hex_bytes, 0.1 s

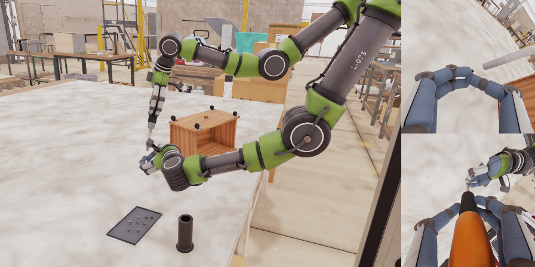R -152 287 954, -15 88 -46, 34 -39 -85, 19, tips 0 -19 144, 12 18 145, -12 15 146. L -168 437 886, -67 41 62, 42 -49 77, 0, tips 0 4 129, 12 -3 130, -12 -5 131. Base. Camera 565, 1 35 94, 100 -4 0

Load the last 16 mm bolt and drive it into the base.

800800800800800800F838008008008008008008008008007FC7F97FE800800800FFF800800800800800800800800800800800800
